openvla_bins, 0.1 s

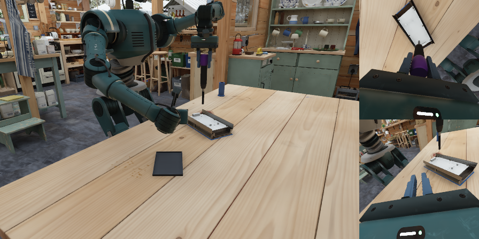R -21 -24 900, 7 -14 99, 100 3 -6, 14. L 107 -240 1049, 0 93 36, -96 -10 27, 35. Base. Camera 436, 0 -93 -36

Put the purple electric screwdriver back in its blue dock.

128 128 128 128 128 128 33 134 121 143 128 148 136 0 128 128 128
